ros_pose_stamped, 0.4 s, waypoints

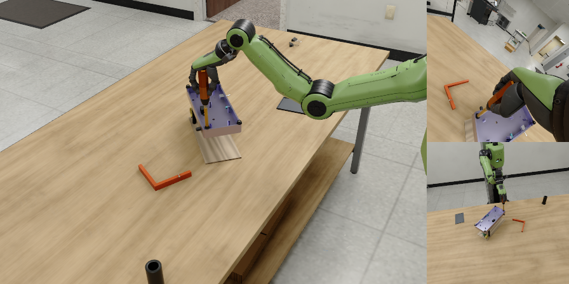R 717 -248 284, 5 -1 -100, 97 -22 6, 21, tips 15 29 124, 24 64 125, 6 66 125, -10 42 56. Base. Camera 384 894 937, 21 -79 -58, -97 -24 -4
pose: {position: {x: 0.7168, y: -0.2478, z: 0.2835}, orientation: {x: 0.780, y: 0.625, z: 0.017, w: 0.022}}
gripper: {position: 0.0206}
thumb: {thumb_x: 0.0155, thumb_y: 0.0295, thumb_z: 0.1240}
index: {index_x: 0.0240, index_y: 0.0636, index_z: 0.1250}
middle: {middle_x: 0.0065, middle_y: 0.0665, middle_z: 0.1254}
ring: {ring_x: -0.0099, ring_y: 0.0424, ring_z: 0.0562}
base: {forward: 0.0000, left: 0.0000, turn_left: 0.000}

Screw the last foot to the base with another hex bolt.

pose: {position: {x: 0.7136, y: -0.2489, z: 0.2909}, orientation: {x: 0.787, y: 0.616, z: 0.027, w: 0.023}}
gripper: {position: 0.0057}
thumb: {thumb_x: 0.0182, thumb_y: 0.0586, thumb_z: 0.1123}
index: {index_x: 0.0219, index_y: 0.0513, index_z: 0.1205}
middle: {middle_x: 0.0058, middle_y: 0.0504, middle_z: 0.1192}
